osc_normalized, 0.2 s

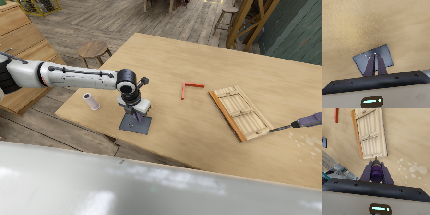R 406 -503 150, 1 40 -92, 8 -91 -40, 29. L 393 155 23, 1 0 -100, -28 -96 0, 10. Base. Camera 140 10 543, 54 8 -84, 14 -99 0

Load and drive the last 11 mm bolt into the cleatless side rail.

[0.000, 0.000, 0.000, 0.000, 0.000, 0.000, 1.00, 0.001, 0.004, -0.020, 0.000, 0.000, 0.000, 0.85, 0.000, 0.000, 0.000]
